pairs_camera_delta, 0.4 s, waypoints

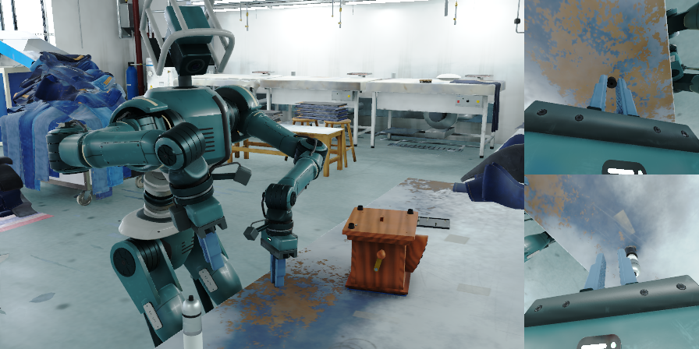R -83 142 931, 21 89 40, 43 29 -85, 21. L 37 258 1340, -3 98 19, -40 -19 90, 16. Base. Camera 623, -2 -97 -24

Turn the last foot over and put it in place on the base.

R: position x=+61 y=-15 z=+86 rotation rx=+18.4 ry=-1.2 rz=-21.5 | L: position x=+40 y=-77 z=-1 rotation rx=-11.7 ry=-11.8 rz=+10.6 grip=-2 | base forward=+0 left=+0 turn_left=+0.0
